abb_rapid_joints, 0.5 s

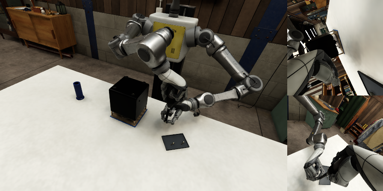R joints 84 6 -41 65 88 -85 -33, 636 206 221, 0 -1 -100, -23 97 -1, 27, tips 15 27 134, 27 69 135, 6 70 135, -12 47 60. L joints 20 62 -46 118 7 -5 -30, 633 204 82, 95 -17 -27, 16 99 -4, 0, tips 18 -44 123, 20 -56 124, 7 -48 70, -11 -46 62. Torso joints 613. Base. Camera 1117 276 599, -73 -30 -62, -43 90 7
T_ROB_R: MoveAbsJ [84.4,6.1,-40.9,65.1,87.6,-84.9,-33.2], vmax, fine, tool0;
T_ROB_R: g_MoveTo 26.5;
T_ROB_R: Set_thumb [14.7,27.1,133.8];
T_ROB_R: Set_index [26.7,69.5,135.4];
T_ROB_R: Set_middle [6.3,70.2,135.5];
T_ROB_R: Set_ring [-11.6,47.1,60.0];
T_ROB_L: MoveAbsJ [19.8,61.6,-45.9,117.7,7.3,-4.8,-29.9], vmax, fine, tool0;
T_ROB_L: g_MoveTo 0.0;
T_ROB_L: Set_thumb [18.5,-43.8,122.8];
T_ROB_L: Set_index [20.2,-56.0,123.7];
T_ROB_L: Set_middle [7.2,-48.3,69.5];
T_ROB_L: Set_ring [-10.7,-45.6,61.6];
Set_torso [613.3];
Set_base [0.0,0.0,0.0];

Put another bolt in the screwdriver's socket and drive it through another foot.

T_ROB_R: MoveAbsJ [87.1,6.3,-39.7,63.8,89.0,-86.4,-32.7], vmax, fine, tool0;
T_ROB_R: g_MoveTo 12.0;
T_ROB_R: Set_thumb [19.7,57.1,123.8];
T_ROB_R: Set_index [23.7,54.4,129.4];
T_ROB_R: Set_middle [5.3,57.2,130.3];
T_ROB_L: MoveAbsJ [19.6,61.4,-45.9,117.3,7.2,-4.6,-30.1], vmax, fine, tool0;
T_ROB_L: g_MoveTo 0.4;
T_ROB_L: Set_thumb [18.6,-50.6,120.6];
T_ROB_L: Set_index [20.3,-52.0,121.5];
T_ROB_L: Set_middle [7.2,-48.4,69.5];
T_ROB_L: Set_ring [-10.7,-45.6,61.5];
Set_torso [615.1];
